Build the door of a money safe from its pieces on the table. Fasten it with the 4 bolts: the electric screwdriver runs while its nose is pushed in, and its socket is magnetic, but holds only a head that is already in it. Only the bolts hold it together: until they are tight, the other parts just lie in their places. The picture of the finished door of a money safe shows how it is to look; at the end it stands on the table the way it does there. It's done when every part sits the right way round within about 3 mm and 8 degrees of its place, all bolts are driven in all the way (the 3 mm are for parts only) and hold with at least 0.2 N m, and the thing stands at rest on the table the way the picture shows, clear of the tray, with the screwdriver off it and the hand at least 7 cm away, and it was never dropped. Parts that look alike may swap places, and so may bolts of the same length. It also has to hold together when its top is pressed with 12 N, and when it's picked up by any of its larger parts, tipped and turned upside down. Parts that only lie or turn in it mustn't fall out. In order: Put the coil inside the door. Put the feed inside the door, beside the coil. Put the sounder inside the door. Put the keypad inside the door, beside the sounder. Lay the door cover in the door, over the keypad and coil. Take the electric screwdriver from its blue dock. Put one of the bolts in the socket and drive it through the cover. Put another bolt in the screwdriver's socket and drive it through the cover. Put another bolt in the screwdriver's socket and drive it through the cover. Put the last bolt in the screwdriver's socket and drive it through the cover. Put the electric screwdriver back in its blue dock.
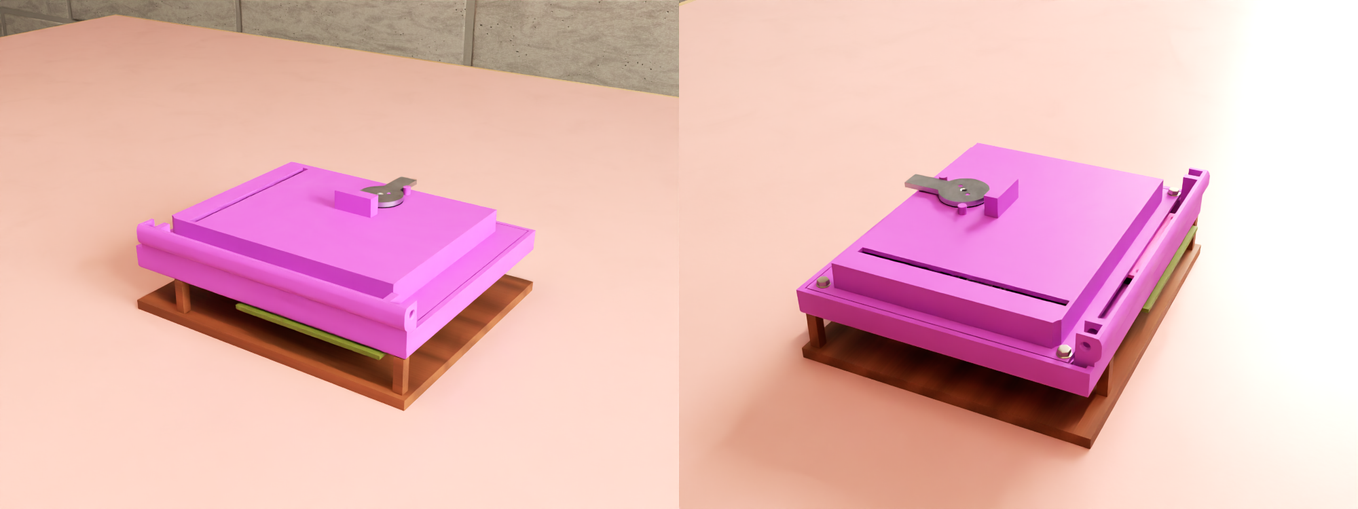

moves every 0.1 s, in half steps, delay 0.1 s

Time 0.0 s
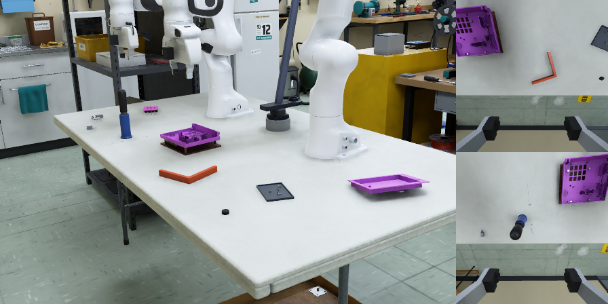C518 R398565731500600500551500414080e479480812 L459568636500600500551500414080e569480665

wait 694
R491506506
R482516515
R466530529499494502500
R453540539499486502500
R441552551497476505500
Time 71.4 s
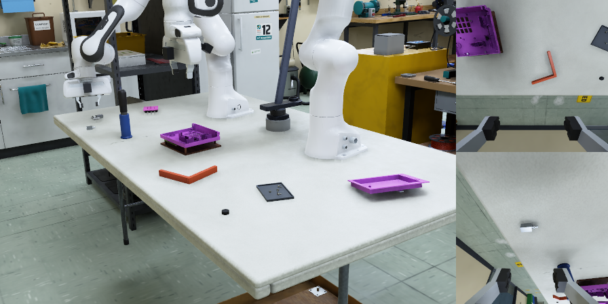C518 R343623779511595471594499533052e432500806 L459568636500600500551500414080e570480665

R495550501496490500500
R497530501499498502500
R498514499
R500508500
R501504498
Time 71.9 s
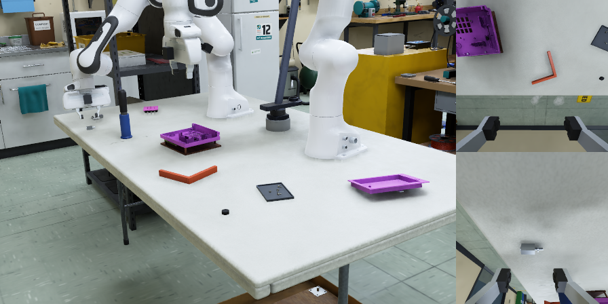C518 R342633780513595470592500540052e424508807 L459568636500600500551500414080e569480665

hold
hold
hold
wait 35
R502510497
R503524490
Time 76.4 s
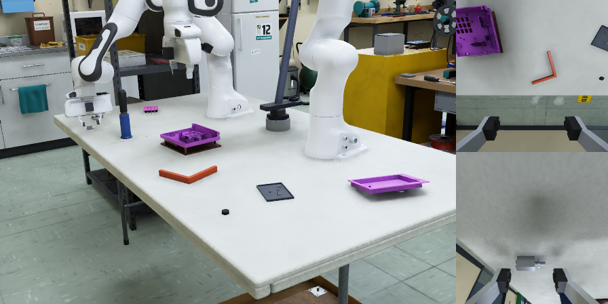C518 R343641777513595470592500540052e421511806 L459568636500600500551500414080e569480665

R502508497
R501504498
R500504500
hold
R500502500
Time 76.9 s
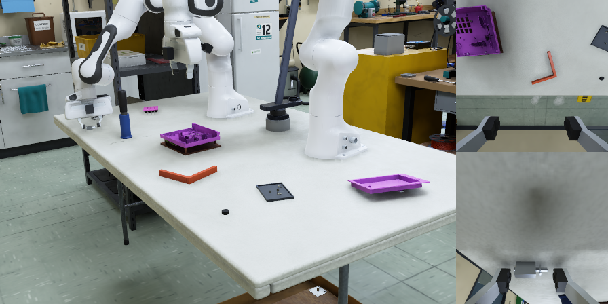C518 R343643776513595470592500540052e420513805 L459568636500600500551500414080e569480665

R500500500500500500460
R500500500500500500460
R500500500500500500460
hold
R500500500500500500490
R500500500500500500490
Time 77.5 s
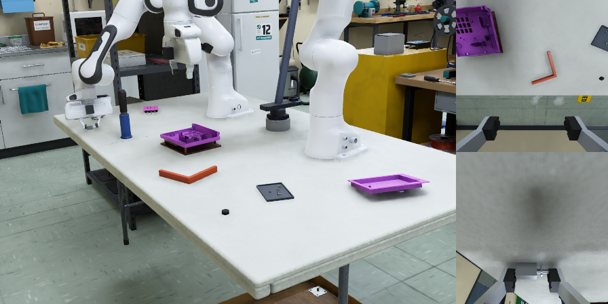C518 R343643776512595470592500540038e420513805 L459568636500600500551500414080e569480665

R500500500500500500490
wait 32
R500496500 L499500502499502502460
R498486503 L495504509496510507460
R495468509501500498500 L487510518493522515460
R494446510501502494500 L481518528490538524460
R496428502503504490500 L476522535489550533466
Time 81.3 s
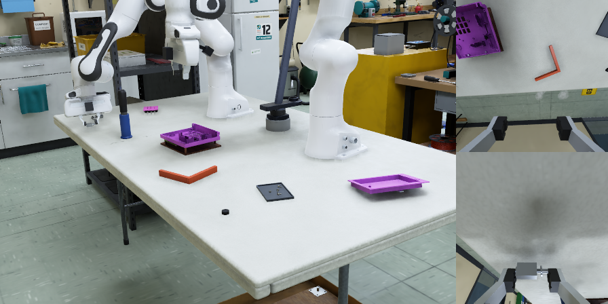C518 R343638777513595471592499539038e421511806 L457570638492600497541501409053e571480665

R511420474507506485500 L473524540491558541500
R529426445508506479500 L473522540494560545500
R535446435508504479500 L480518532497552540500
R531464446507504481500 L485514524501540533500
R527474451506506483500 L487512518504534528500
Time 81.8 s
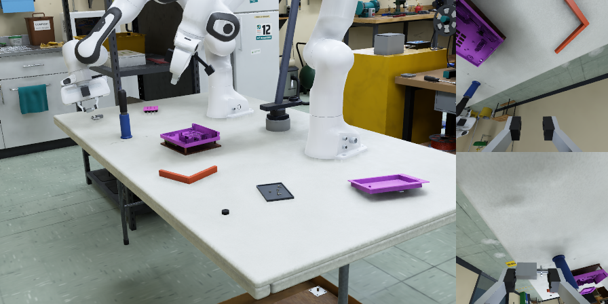C518 R348621767526593475593483534038e428504803 L451575648458591504492501400026e574479665

R525472452505506484500 L489512519505534526500
R524470454505504484500 L490510517504532524500
R523472458503504483500 L491512518506532520500
R522474457503504483500 L491510518509532520500
R525472452504506482500 L489510522513534522500
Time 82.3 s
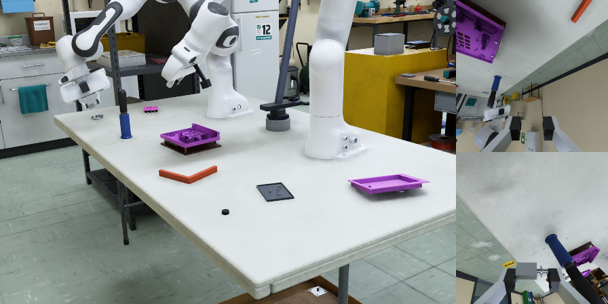C518 R354614755538590478591468528038e430503800 L448578653443579524461500408026e570480660

R530464443506506478500 L487510525515540525500
R534458436507508474500 L485512528520548529500
R540454426507508469500 L483514532526554530500
R542450420507510465500 L483516532533560530500
R546446413507510462500 L482516533539564528500
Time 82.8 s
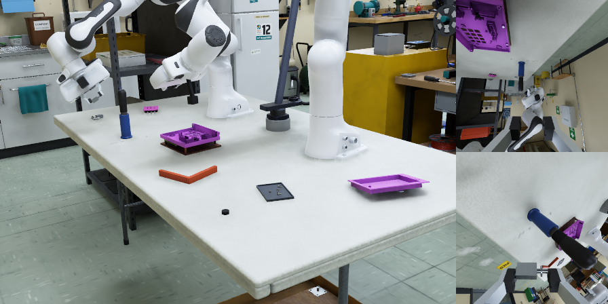C518 R363603739556580480582446519038e430505796 L444581660444557561427500432026e562481659

R549448413507512462500e485530470 L484516535541564525500e368544520
R555452414505512461500 L486518538545564518500
R563456416503512460500 L486520538547564512500
R570462423503512460500 L488522535545558506500
R579466429502512462500 L489520533540550503500
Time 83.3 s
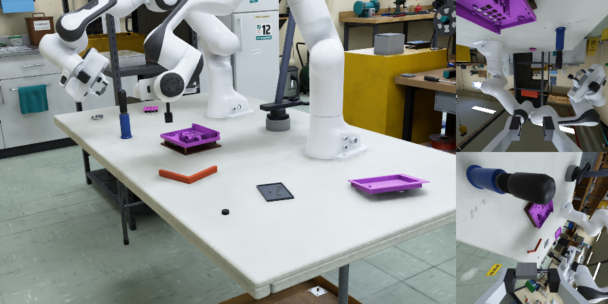C518 R378590716578558477561421506038e427511789 L439585670484519597401500484026e529494663

R587476434501512461500 L494516525529536502500
R592482441500512462500 L498512515520522498500
R598492450499512464500 L500506504511510497500
R600496455499512467500 L500504504505506499500
R603502462499512467500
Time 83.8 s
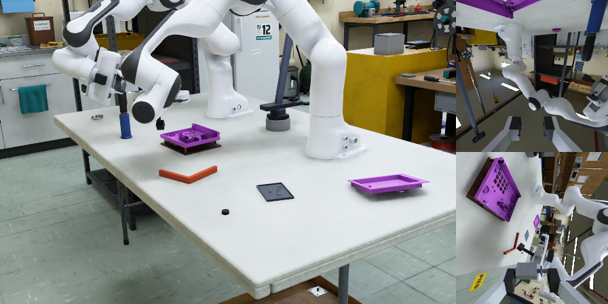C518 R402585700590529469531405500038e429511787 L437588675508500600400500508026e513510660

R602504466498512468500 L500502500
R601508468499510471500
R599510469499508474500
R587510473499508478500
R568506481499506486500
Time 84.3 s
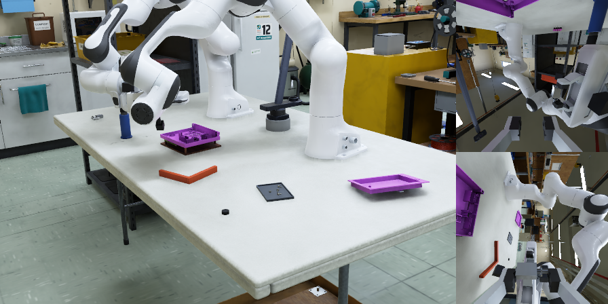C518 R429586691592504461505400499038e433507785 L437589675508500600400500508026e512511659

R547504489
R527504493
R514502497500502500500
R508502498
hold
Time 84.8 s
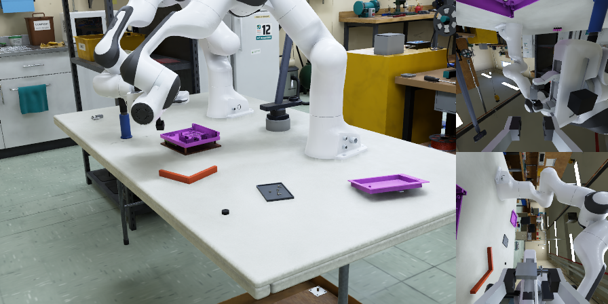C518 R438587689591500459500400500038e436505784 L437589675508500600400500508026e512511659

hold
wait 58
L500500507
L499500521
L500500535501502498500
L502500543
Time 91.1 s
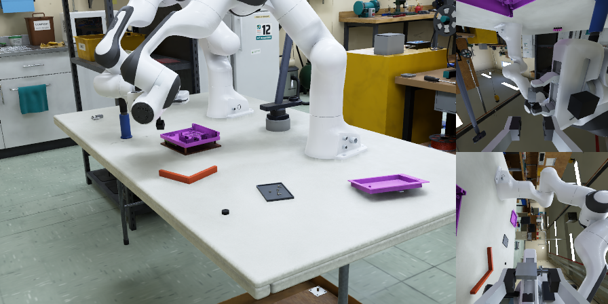C518 R438587689591500459500400500038e436505784 L437589678509500600400500509026e512510660

L503500542
L504500535
L503502525
L504500521
L502498515
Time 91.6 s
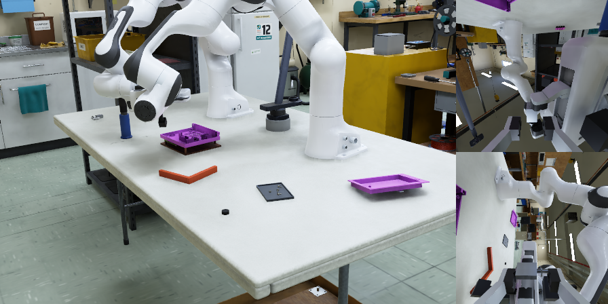C518 R438587689591500459500400500038e436505784 L438589687509499600400501509026e514508663

hold
L501500503
L500502500498500499474
hold
L500500500
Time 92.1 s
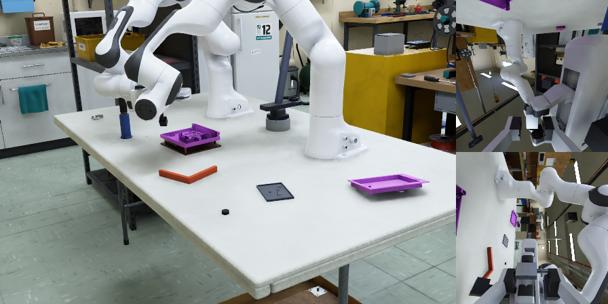C518 R438587689591500459500400500038e436505784 L438589689509500600400501509018e514508664

hold
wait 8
R500500500500500500514
R500500500500500500509
hold
hold
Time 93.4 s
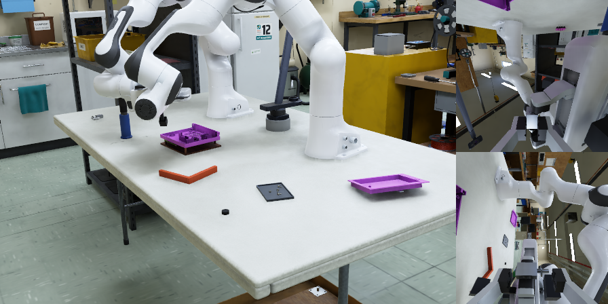C518 R438587689591500459500400500051e436505784 L438589689509500600400501509013e514508664

hold
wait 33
R493500503 L498500492
R480500509 L497500477
R460498520502496501500 L501508468493496500500e500500500
R439498531502490504500 L509522470478490501500
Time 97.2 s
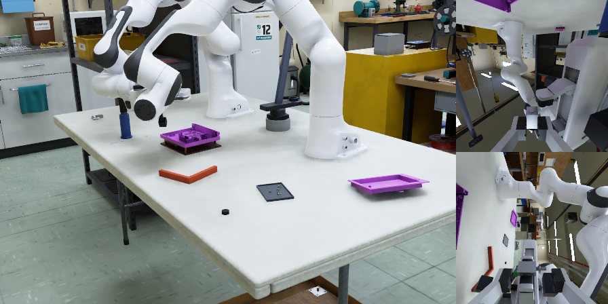C518 R434587691592501460500400499047e435506785 L438590685508502600400501508013e514508663

R425492543502482508500 L515536491460484501500
R421484560503470514500e478522501 L521546508442476500500
R421476571506462518475 L526548523431472498500
R423470577505456519500 L526546523426468495500
R423470580504452521500 L525544520425468489500
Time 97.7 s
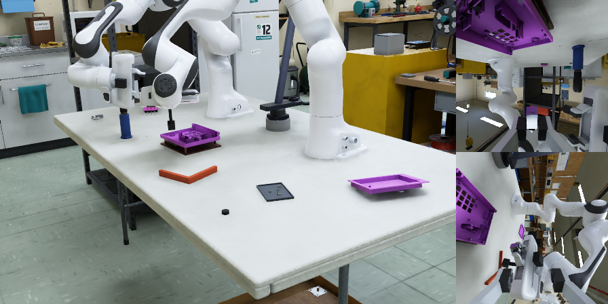C518 R414582707598514486514401497047e429511786 L444601686488549586401502485013e531493671

R427472582501450522500 L525544517425470485500
R428474583500448523500 L525544517427470481500
R426476586497444524500 L524544519429470478500
R431482587494442525500 L520548517431470474500e512510573
R434492589494442525500 L517552515435472472500e504530613
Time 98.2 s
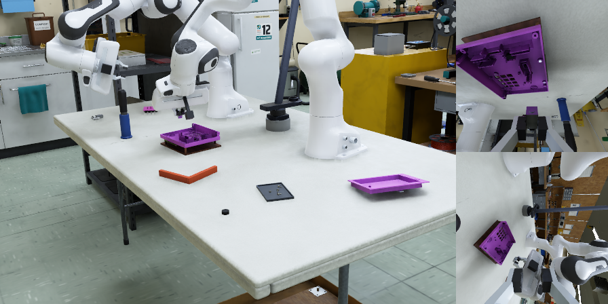C518 R396576727591534524533406509022e425517785 L449612690484590541409502459013e542488678

R438502591492442525500 L513554513441474474500
R438512594488440523500 L509552508455480477500e495552605
R441522597485438524500 L505546503470486484500
R442532598484438523500 L503532499
R444536595479438522500 L500518500497498498500
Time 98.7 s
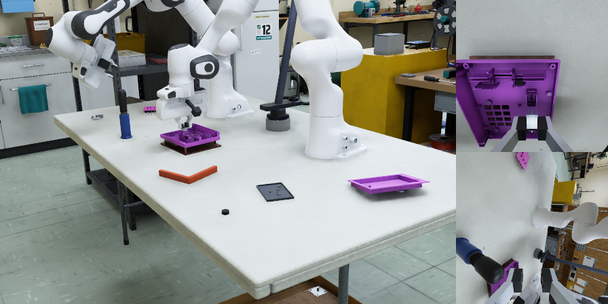C518 R379580752559555559540417538022e429510787 L452625691500600500419500442013e541499704

R449546595477438519500 L500510500
R452546595475438518500
R454548591473438514500 L500500500
R453544589472438511500
R454546591471440508500
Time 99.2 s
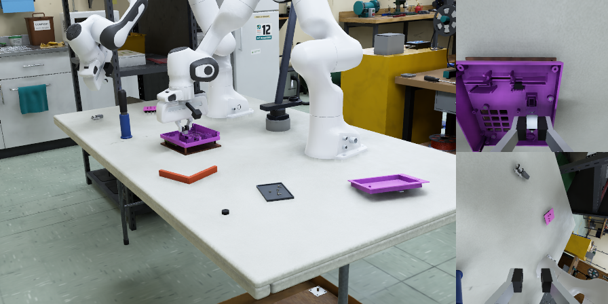C518 R366592777516575565519433572022e442494800 L452627692500600500419500441013e540500705

R455546592471442506500
R458548592470444503500
R460548588472446499500
R460546588473448498500
R460546588475450494500
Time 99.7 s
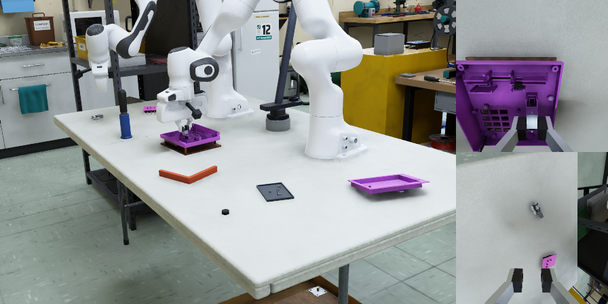C518 R354604801487589544478454586022e449488812 L452627692500600500419500442013e540500705

R461548591476454493500
R463558583479456492500
R470572573481460493500
R478580552485464493500
R486576531489474495500
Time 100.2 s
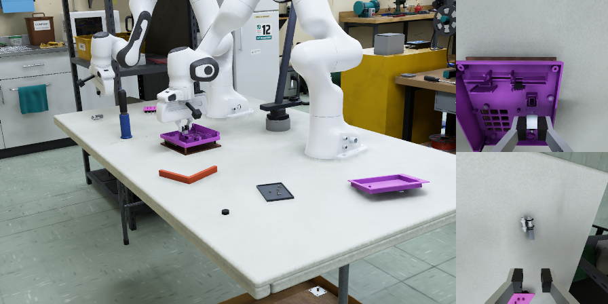C518 R345619822482596520442473577022e439493824 L452627692500600500419500442013e540500705

R493560512492484498500
R498540503
R498520499500498500500
R499512497
hold
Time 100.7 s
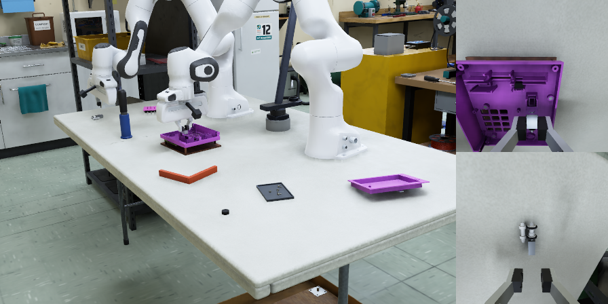C518 R343631825482597515433477571022e430501830 L452627692500600500419500442013e540500705

hold
hold
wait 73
L500502500
L499506502
L500508500
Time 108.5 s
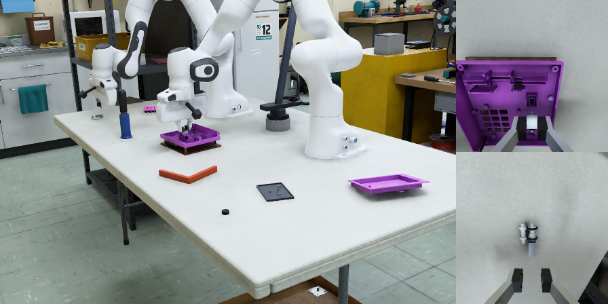C518 R343631825482597515433477571022e430501829 L452627692500600500419500441013e540500705

L502506501
L500506500
L500506500
L500506500498500499500
L500504500
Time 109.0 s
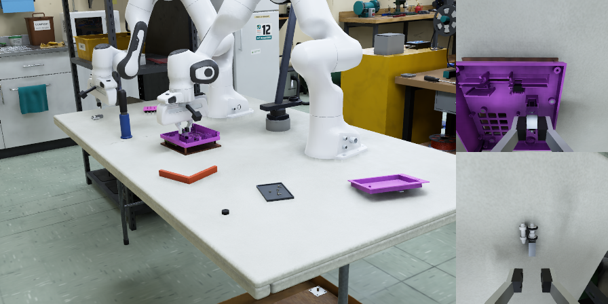C518 R343631825482597515433477571022e430501829 L452629692500600500419500442013e539502706

L501504498
L499502497
L498502499
L496502502
L498502503
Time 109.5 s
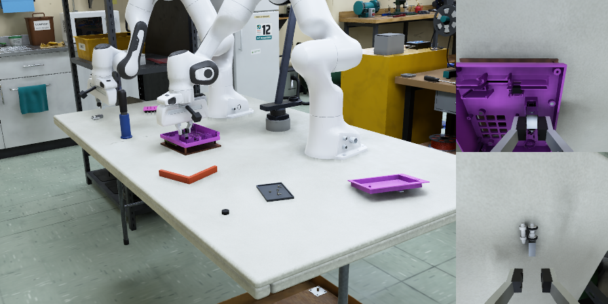C518 R343631825482597515433477571022e430501829 L452630691501600499419500442013e538502707

L500500504
L502500504
L503502502
L502502497
L500502496
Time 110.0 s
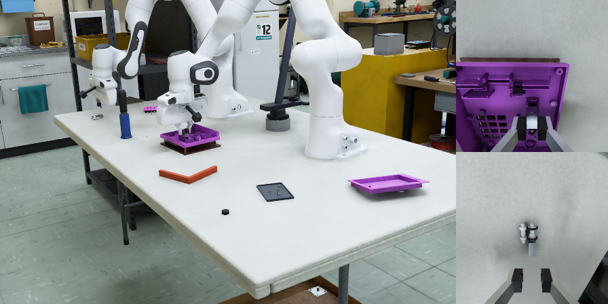C518 R343631825482597515433477571022e430501829 L452630692500600500419500442013e538502707

L498502496
L497504501
hold
L497506501
L498508499
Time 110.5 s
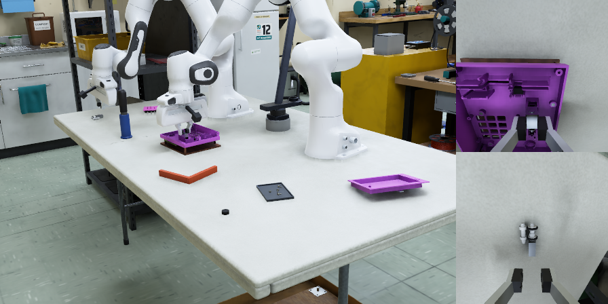C518 R343631825482597515433477571022e430501829 L452630692501600499419501441013e538502707

L500510500
L500510500
L500512500
hold
L500500500500500500500
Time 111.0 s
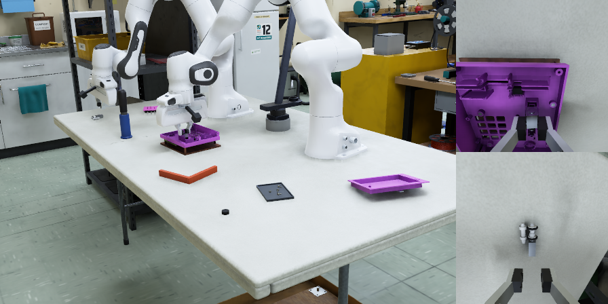C518 R343631825482597515433477571022e430501829 L452630692501600499419501441013e538503707

hold
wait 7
L500500500501500503500
L501496498
L501492498
hold
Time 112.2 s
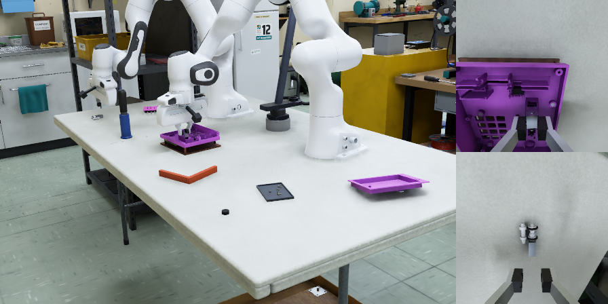C518 R343631825482597515433477571022e430501829 L452630692500600500419500441013e538502706

hold
hold
hold
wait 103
L499500502501502505500
L498500503505502515500
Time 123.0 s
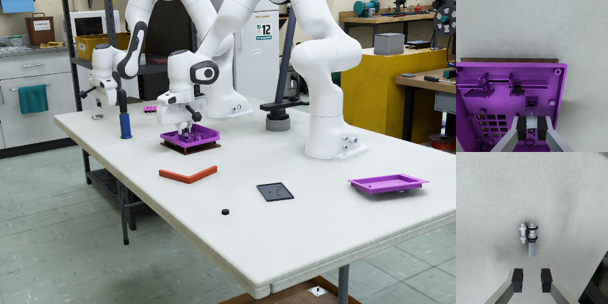C518 R343631825482597515433477571022e430501829 L452629692500600500419500442013e538502706

L498502503505502515500
hold
L500502500
L502502497
L499502497
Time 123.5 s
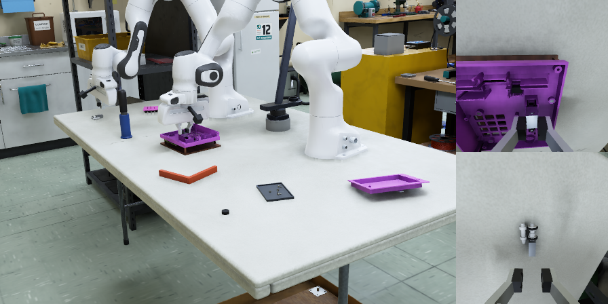C518 R343631825482597515433477571022e430501829 L452630692492600502418495443013e538501704

hold
L496500502
L498502503
L501502503
hold
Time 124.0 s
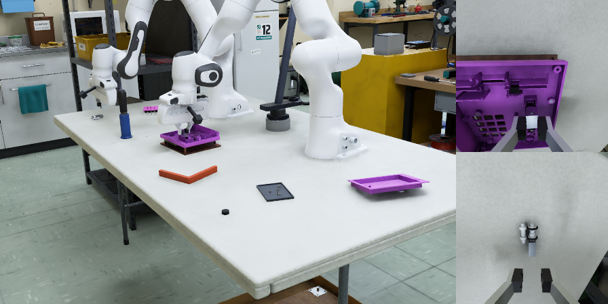C518 R343631825482597515433477571022e430501829 L451630692492600502418495443013e538501704

L503504499
L504504498
L502504497
L498504499
hold
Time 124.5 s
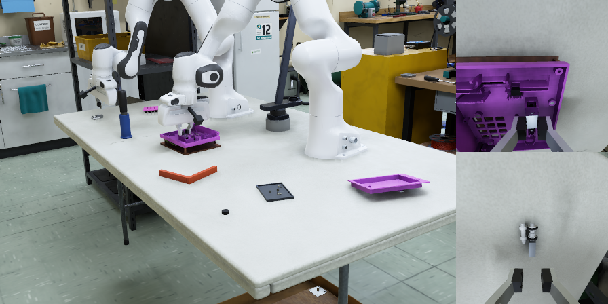C518 R343631825482597515433477571022e430501829 L452631692492600502418495442013e538501704

L498500503
L499502502
L502506501
L502508501
L500506500
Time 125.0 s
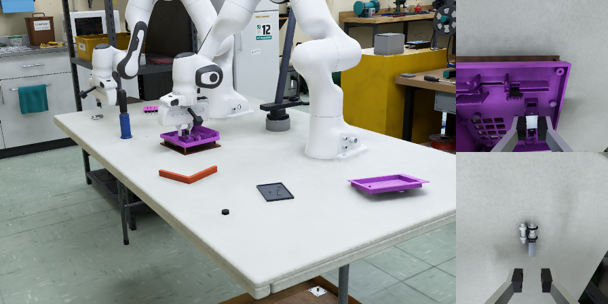C518 R343631825482597515433477571022e430501829 L452632692492600502418495442013e537502705

hold
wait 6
L500500500500500500515
L500500500500500500507
hold
hold
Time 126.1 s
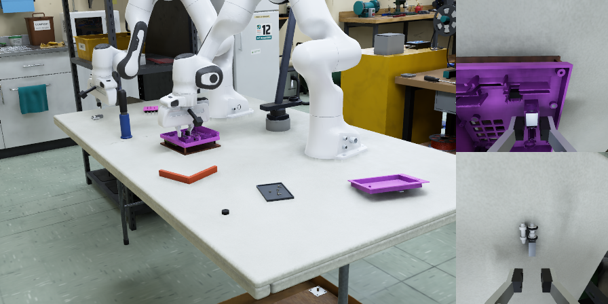C518 R343631825482597515433477571022e430501829 L452632692492600502418495443025e537502705

hold
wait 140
R499506502 L500494500
R496518502 L500480500
R493530503 L498460499
R493534503 L500436496e539466479
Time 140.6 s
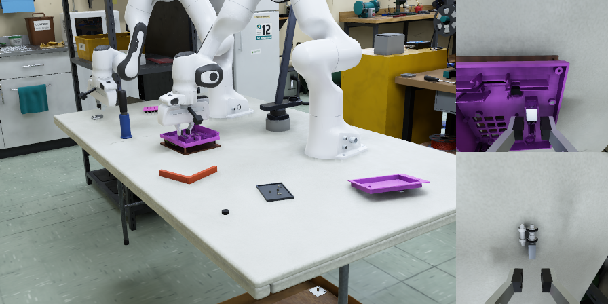C518 R342634825482597515433477571022e429502830 L452629692492600502418495443020e538501704

R494534506 L506430478500504500500
R492528505 L515448444498508499500
R495522504 L521470412498510499510
R498514503 L526488396499510497500e502478450
R499506502499500502478 L526500392499510497500
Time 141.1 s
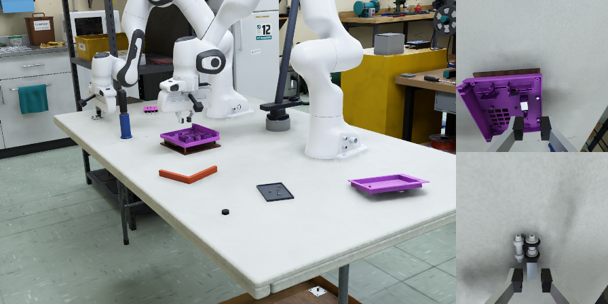C518 R341641827483597515433477571022e423508830 L455616679492600502415495448020e545491694

L529504391499512497500
L531502392498514499500e495490457
L529500391498514499500
L526500392499514497500
L526498392499514497500
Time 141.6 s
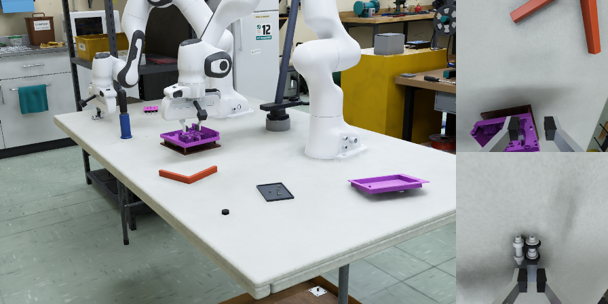C518 R341642827482597514433477571011e423508830 L463617650494600503409496459030e544488681

L527500395499514497500e489500472
L527502395498514499500
L527502395498514499500
L530502394498514499500e480508476
L529500396498514499500
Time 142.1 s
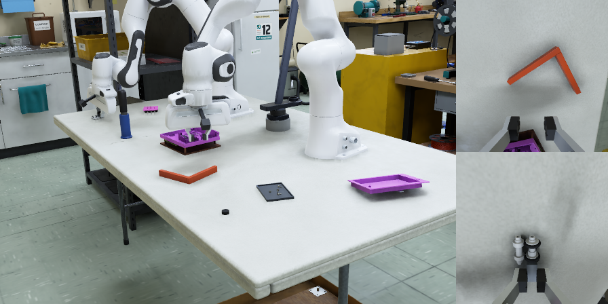C518 R341642827482597514433477571011e423508830 L470617622496600503404497473030e541488672

L526498396497514498500
L525496394497514498500
L527498395498516499500e470516472
L530500394498514499500
L530502394498514499500
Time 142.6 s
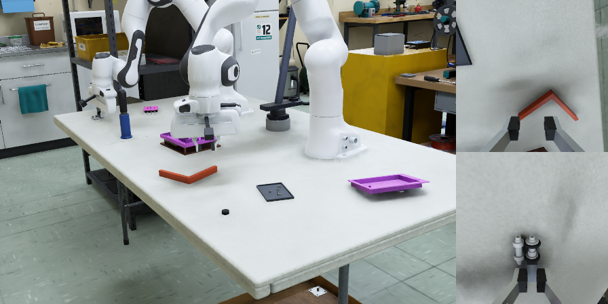C518 R341642827482597514433477571011e423508830 L477617594498600502401498487030e534491665

L530502394498514499500
L527502395498514499500e467528459
L524502395498512499500
L525502394498510499500
L526512399497510501500
